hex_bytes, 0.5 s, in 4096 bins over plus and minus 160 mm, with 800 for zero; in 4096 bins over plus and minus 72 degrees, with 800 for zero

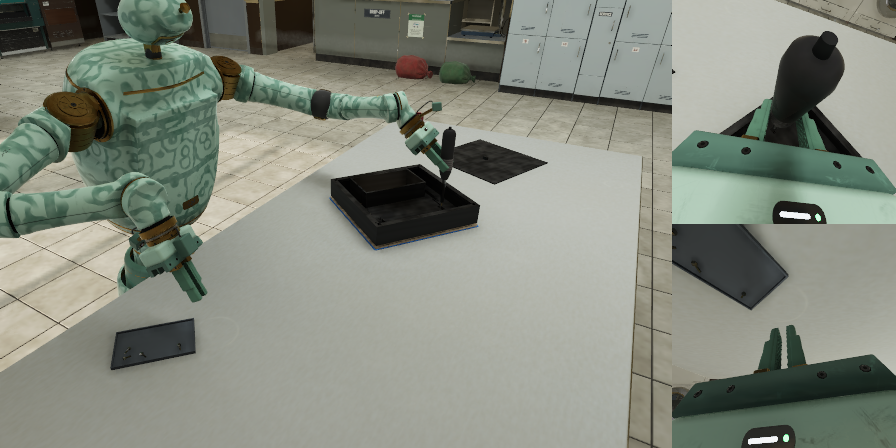R -266 560 706, 42 89 -21, 27 10 96, 9. L 300 494 1182, 67 65 -35, -46 0 -89, 35. Base. Camera 1407, 0 50 87, 100 0 0

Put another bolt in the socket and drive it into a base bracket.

8B65948EF9148D0BC0E9B805803807800800800C3F800800800
